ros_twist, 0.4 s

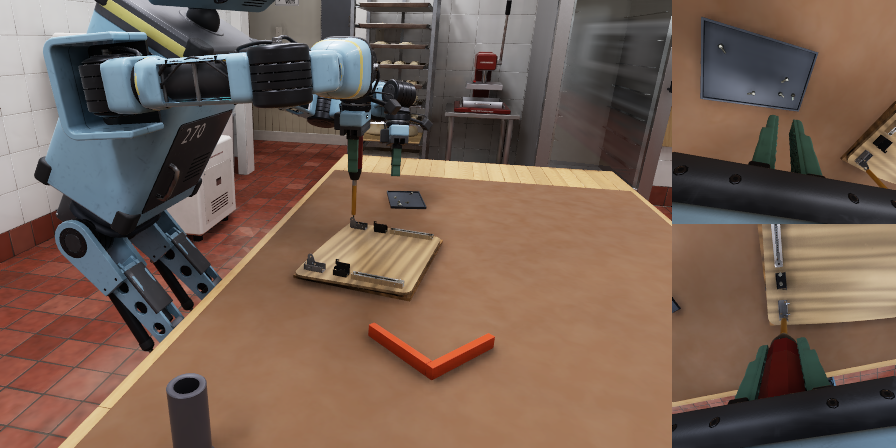R 468 5 164, 1 0 -100, -1 -100 0, 30. L 534 264 88, 4 -26 -97, 22 -94 26, 15. Base. Camera 662 -1072 426, -20 92 -35, 98 22 2

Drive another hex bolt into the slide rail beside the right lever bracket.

right_twist: {linear: {x: 0.000, y: 0.000, z: 0.000}, angular: {x: 0.00, y: 0.00, z: 0.00}}
right_gripper: {position: 0.000}
left_twist: {linear: {x: 0.038, y: 0.085, z: -0.017}, angular: {x: 0.21, y: 0.21, z: 0.66}}
left_gripper: {position: 0.015}
cmd_vel: {linear: {x: 0.000, y: 0.000}, angular: {z: 0.000}}
